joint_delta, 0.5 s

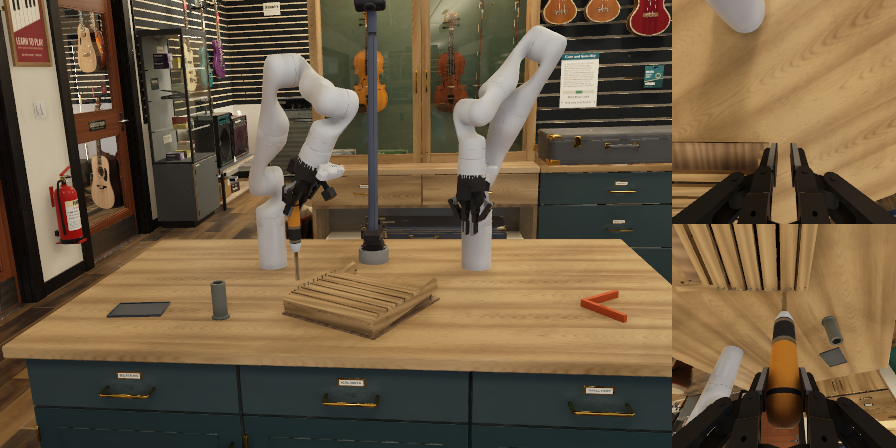R joints 31 35 -3 69 14 104 26, 439 -166 286, -26 -43 -86, 87 -50 -2, 31. L joints -66 26 -96 129 31 58 163, 296 294 195, 0 -1 -100, 50 87 -1, 14. Camera 2002 176 633, -96 -14 -24, -14 99 -4

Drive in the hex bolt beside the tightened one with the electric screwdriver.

R502499500496500508500490 L500500500500500500500500
